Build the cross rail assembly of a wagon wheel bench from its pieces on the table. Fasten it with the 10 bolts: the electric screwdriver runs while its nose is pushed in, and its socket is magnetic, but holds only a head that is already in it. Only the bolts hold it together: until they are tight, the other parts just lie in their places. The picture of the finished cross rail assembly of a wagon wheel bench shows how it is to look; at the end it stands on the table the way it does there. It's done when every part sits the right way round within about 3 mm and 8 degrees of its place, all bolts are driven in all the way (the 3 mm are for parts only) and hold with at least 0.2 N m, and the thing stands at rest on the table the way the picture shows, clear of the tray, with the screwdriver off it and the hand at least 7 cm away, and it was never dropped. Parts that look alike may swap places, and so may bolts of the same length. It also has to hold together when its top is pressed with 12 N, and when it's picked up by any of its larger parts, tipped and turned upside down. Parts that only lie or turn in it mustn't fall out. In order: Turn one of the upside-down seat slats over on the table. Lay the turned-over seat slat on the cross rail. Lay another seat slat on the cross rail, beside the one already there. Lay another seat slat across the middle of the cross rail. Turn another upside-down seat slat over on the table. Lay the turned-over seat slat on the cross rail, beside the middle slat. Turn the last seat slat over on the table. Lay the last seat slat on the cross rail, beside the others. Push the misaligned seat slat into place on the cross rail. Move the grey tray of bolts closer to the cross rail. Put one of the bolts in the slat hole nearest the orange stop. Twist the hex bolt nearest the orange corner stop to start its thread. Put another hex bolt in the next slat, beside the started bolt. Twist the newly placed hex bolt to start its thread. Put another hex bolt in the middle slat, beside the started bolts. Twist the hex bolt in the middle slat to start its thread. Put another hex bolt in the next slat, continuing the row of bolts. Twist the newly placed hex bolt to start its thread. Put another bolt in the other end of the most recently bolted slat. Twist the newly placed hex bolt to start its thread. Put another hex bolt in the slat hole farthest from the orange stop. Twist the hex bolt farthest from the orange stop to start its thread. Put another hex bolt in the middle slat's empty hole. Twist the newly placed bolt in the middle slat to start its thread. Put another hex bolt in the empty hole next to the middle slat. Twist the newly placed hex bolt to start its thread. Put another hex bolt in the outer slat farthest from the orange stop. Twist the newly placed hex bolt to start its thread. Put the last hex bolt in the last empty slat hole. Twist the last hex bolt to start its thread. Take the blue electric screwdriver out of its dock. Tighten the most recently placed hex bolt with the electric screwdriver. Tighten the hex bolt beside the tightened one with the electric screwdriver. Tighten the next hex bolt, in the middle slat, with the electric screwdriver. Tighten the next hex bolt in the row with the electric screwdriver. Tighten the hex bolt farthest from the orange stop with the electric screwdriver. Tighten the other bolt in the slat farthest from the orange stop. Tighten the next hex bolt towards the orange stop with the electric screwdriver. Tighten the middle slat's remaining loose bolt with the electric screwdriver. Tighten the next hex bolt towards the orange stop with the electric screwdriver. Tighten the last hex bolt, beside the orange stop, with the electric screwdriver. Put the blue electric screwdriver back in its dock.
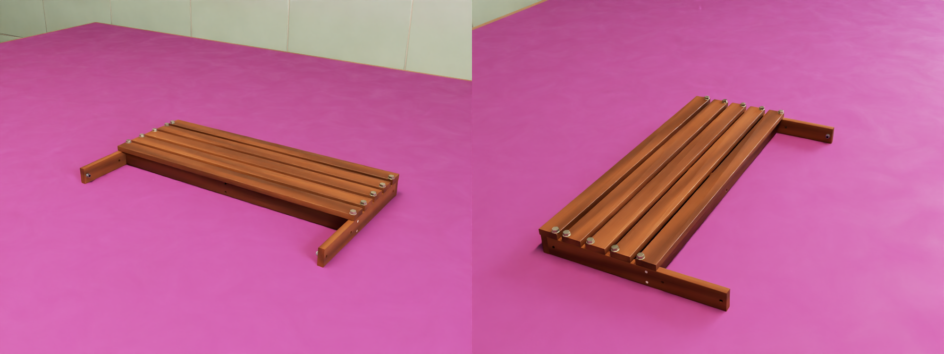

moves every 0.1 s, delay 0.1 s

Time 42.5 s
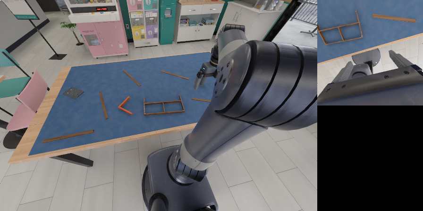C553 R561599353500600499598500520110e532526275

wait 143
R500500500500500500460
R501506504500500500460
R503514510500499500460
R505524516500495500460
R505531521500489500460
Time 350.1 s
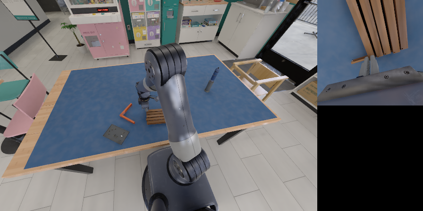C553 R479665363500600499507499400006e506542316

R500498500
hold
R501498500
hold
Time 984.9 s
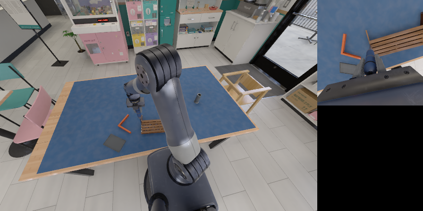C553 R462659354500600500600500508030e498540308

hold
R501503499
hold
hold
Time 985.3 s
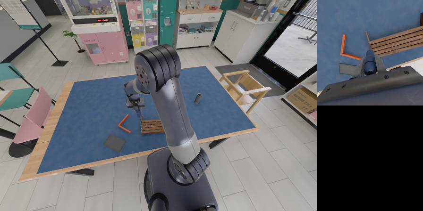C553 R463660354501600500600499509030e498540308

hold
hold
hold
hold
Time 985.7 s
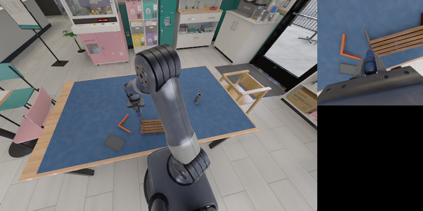C553 R462660354500600500600500509030e498540308

hold
hold
hold
hold
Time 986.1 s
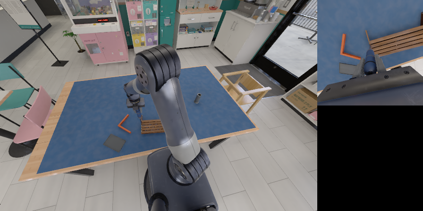C553 R462660354500600500600500509030e498540308

hold
hold
hold
hold
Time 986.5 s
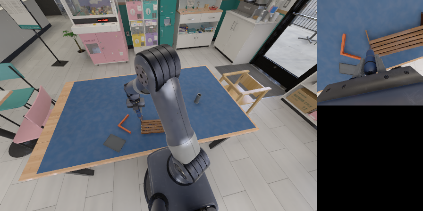C553 R462660354500600500600500508030e498540308

R501502499
R501503499
R501504499
hold
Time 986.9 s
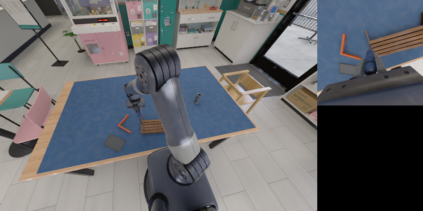C553 R462660354500600500600500509030e498540308

R501504499
hold
hold
hold
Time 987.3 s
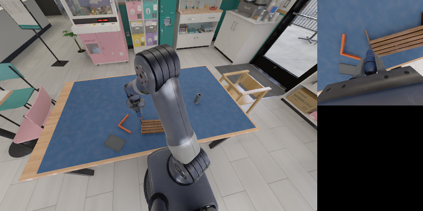C553 R463661354500600500600500509030e498540308

R501504500
hold
hold
R500504499
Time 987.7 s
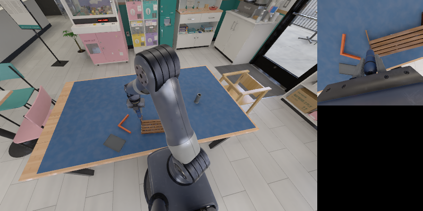C553 R463661354500600500600500509030e498540309

hold
R501504499
R501505500
hold
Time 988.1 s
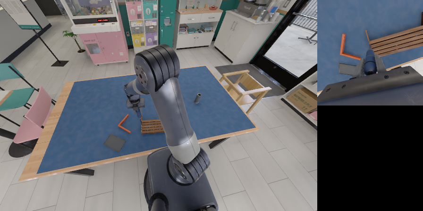C553 R462661354500600500600500509030e498540309

hold
R501505499
hold
hold
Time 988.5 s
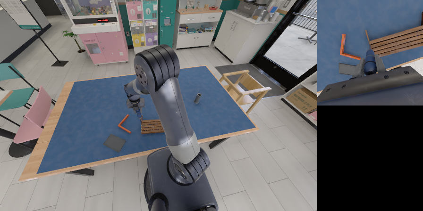C553 R462661354500600500600500509030e498540309

R501505499
R501506499
hold
hold
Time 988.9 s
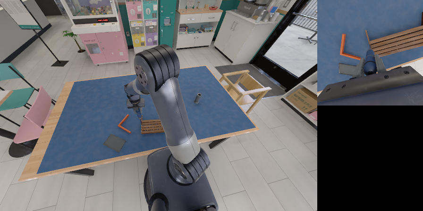C553 R462661354500600500600500509030e498540309

hold
R501507499
hold
hold
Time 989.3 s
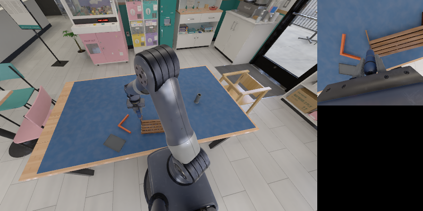C553 R462661354500600500600500509030e498540309

hold
hold
hold
hold
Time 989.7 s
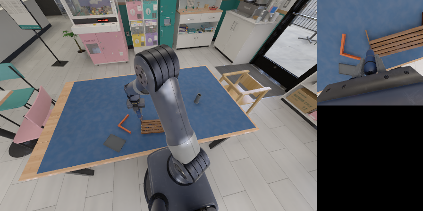C553 R462661354500600500600500509030e498540309

hold
hold
hold
hold
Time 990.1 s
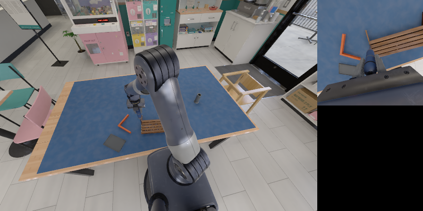C553 R462661354500600500600500509030e498540309

hold
hold
R501506500500500500500
hold
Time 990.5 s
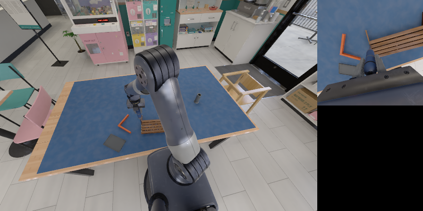C553 R462661354500600500600500509030e498541309

hold
R501506499
hold
hold
hold
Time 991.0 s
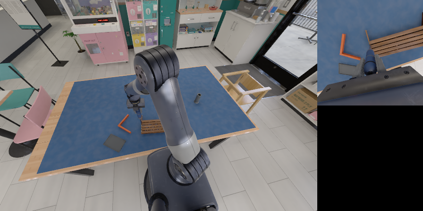C553 R462661354500600500600500509030e497541309

hold
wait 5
R501504499
R501500499
R499497499500500499500
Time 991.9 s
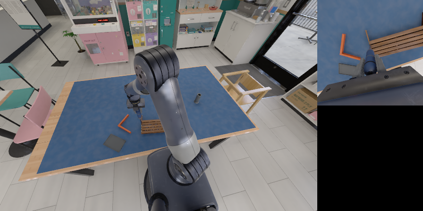C553 R462661354500600500600500509030e498540309

R495498499500500497500
R490501499500500493500
R486501498501500490500
R482502497501500488500
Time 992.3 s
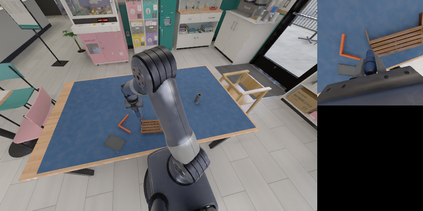C553 R459660354509600500599491509030e493543308

R480504497501500486500
R479505497501499486500
R481505497501499487500
R483505498501500489500
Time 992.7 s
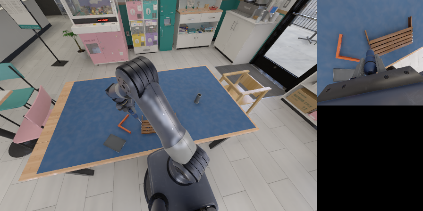C553 R450662353531595502595469509030e479552310

R488502499501500493500
R495498499501500497500
R502493500501500502500
R508490501500500505500
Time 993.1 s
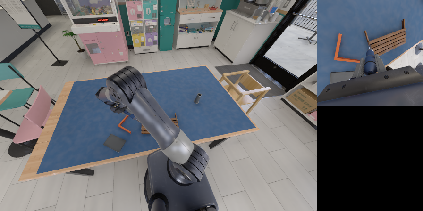C553 R446663353540592503591460508030e476555310

R512488504499500508500
R516489507499500511500
R521490509499500514500
R524492510499500516500
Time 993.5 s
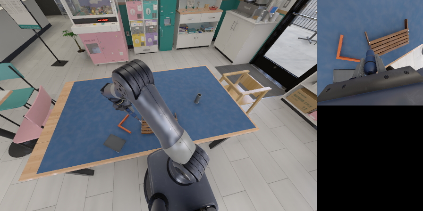C553 R452659355526596502596473509030e486547309

R523494510499500516500
R520496509499500513500
R516496507499500510500
R510498504500500506500
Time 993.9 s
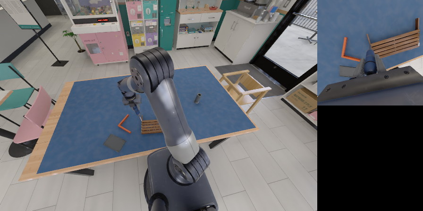C553 R460657359504600500600496509030e498541310

R505500501
R501501500
hold
R501499499
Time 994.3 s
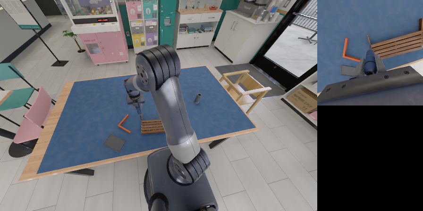C553 R462658360501600501600499509030e498541310

R501499499500500501500
hold
hold
hold
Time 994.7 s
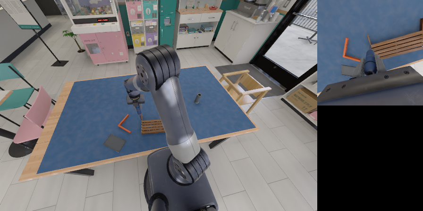C553 R462658360500600501600500509030e499541310

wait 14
R502499498
R503499498
R502499498
R502500499
R501501499
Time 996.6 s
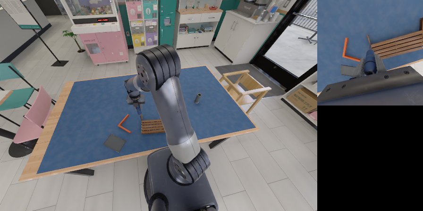C553 R462658360500600501600500509030e499541310

R501501499
R501501499
R501503500
R501505500
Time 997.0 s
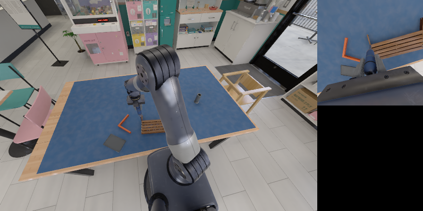C553 R462659360500600501600500509030e498541310

R501505500
hold
hold
hold
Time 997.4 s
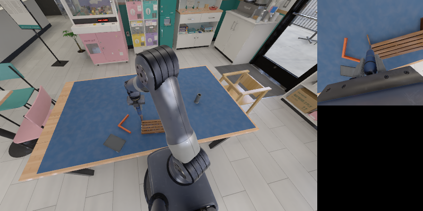C553 R462660360500600500600500509030e498542311

hold
hold
hold
hold
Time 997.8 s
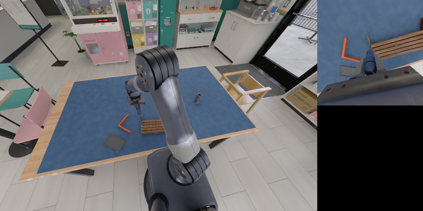C553 R462660360500600500600500509030e498542311

hold
hold
hold
hold
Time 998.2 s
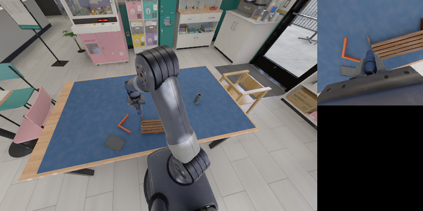C553 R462660360500600500600500509030e498542311

hold
hold
hold
hold
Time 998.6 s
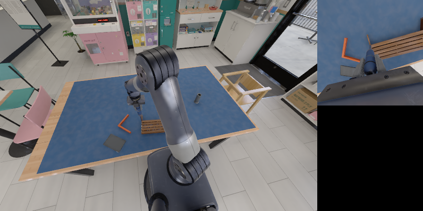C553 R462660360500600500600500509030e498542311

hold
R501503500
R501504500
R501504500
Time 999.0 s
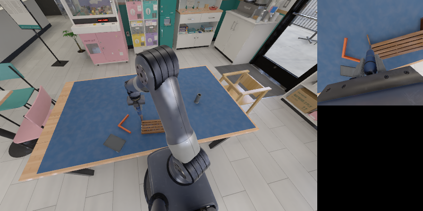C553 R462660360500600500600500509030e498542311

R501504500
hold
R501504500
hold
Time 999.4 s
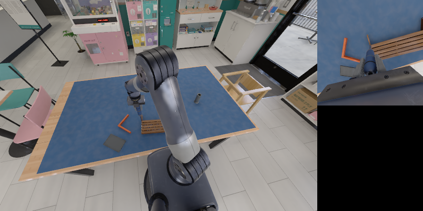C553 R462661360500600500600500509030e498542311

hold
R501504500
hold
hold
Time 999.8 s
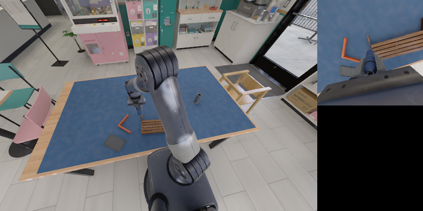C553 R462661360500600500600500509030e498542312

R501505499
hold
hold
R501505500
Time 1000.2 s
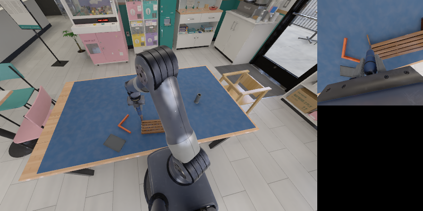C553 R462661360500600500600500509030e498542312

hold
R501506500
hold
hold
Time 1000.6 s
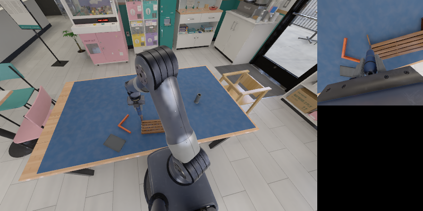C553 R462661360500600500600500509030e497542312

hold
R501506500
hold
R501507499
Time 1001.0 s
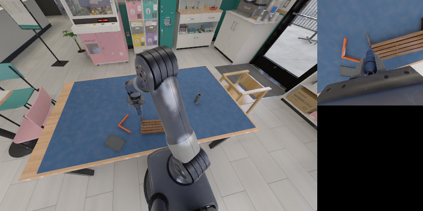C553 R462661360500600500600500509030e497542312

hold
hold
R501507500
hold
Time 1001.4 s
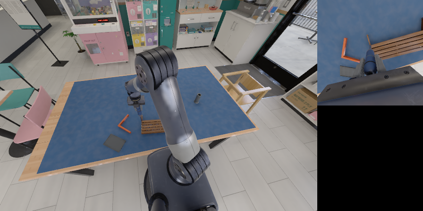C553 R462661360500600500600500509030e497542312

hold
hold
hold
hold
